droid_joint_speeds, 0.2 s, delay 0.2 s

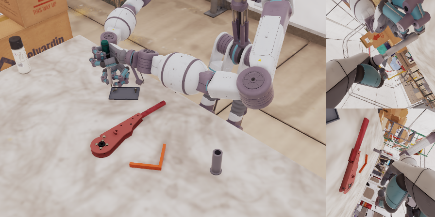R joints 8 54 -18 113 -52 31 15, 585 -210 953, 91 37 -19, -38 93 2, 6, tips 24 39 133, 26 77 135, 9 55 92. L joints 76 27 -90 108 -47 -17 23, 655 -241 1111, 88 -48 2, 48 88 -5, 0, tips 47 -77 128, 30 -52 80, 8 -50 80. Torso joints 547. Base. Camera 1337 900 1970, -52 -54 -66, -70 71 -3

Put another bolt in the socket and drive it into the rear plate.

[0.00, 0.00, 0.00, 0.00, 0.00, 0.00, 0.00, 0.95, 0.000, 0.000, 0.000, 0.000, 0.000, 0.000, 0.000, 0.000, 0.000, 0.00, 0.00, 0.00, 0.00, 0.00, 0.00, 0.00, 1.00, 0.000, 0.000, 0.000, 0.007, -0.001, 0.001, 0.006, -0.004, -0.004, 0.000, 0.000, 0.000, 0.00]
